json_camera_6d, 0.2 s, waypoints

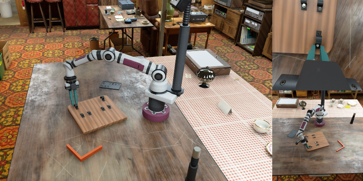R -393 80 1556, 7 96 28, -85 20 -48, 13. Camera 932, 3 -85 -52
{"arm": {"position": [-0.393, 0.080, 1.556], "rotation": [0.515, 0.205, -0.832, -0.854, 0.201, -0.480], "gripper": 0.013}}

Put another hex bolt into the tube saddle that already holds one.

{"arm": {"position": [-0.393, 0.072, 1.553], "rotation": [0.515, 0.205, -0.832, -0.854, 0.201, -0.479], "gripper": 0.013}}
